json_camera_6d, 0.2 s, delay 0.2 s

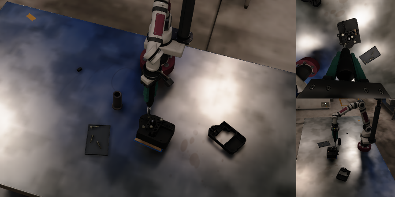R 8 -9 1695, -5 61 79, -72 53 -45, 32. Camera 1568, 5 -60 -80
{"arm": {"position": [0.008, -0.009, 1.695], "rotation": [0.693, 0.591, -0.412, -0.719, 0.530, -0.449], "gripper": 0.032}}

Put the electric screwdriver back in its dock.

{"arm": {"position": [-0.025, -0.039, 1.700], "rotation": [0.816, 0.482, -0.318, -0.576, 0.637, -0.513], "gripper": 0.000}}
